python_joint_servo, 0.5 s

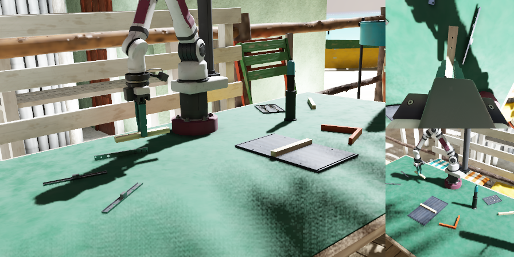R joints 63 27 119 -12 41 28, 148 -301 84, -3 2 -100, -98 18 3, 17. Camera 1165 -850 396, -78 56 -26, 60 80 -5
arm.servo_j([1.104, 0.475, 2.080, -0.210, 0.713, 0.486])
arm.gripper.move(0.017)

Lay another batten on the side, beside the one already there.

arm.servo_j([0.723, 0.389, 2.216, -0.173, 0.678, 0.796])
arm.gripper.move(0.000)
